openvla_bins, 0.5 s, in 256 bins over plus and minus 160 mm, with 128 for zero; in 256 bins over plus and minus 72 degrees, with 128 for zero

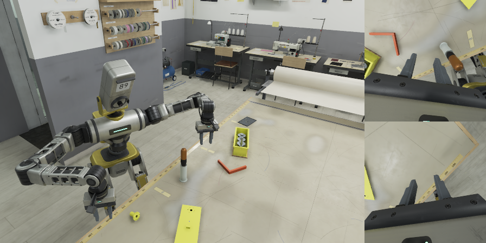R -312 378 954, -1 88 47, -97 10 -20, 40. L 128 109 1291, 0 88 48, -98 10 -19, 41. Base. Camera 982, 1 -88 -48

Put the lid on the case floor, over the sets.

128 128 128 128 128 128 94 125 137 123 128 124 126 87 128 128 128
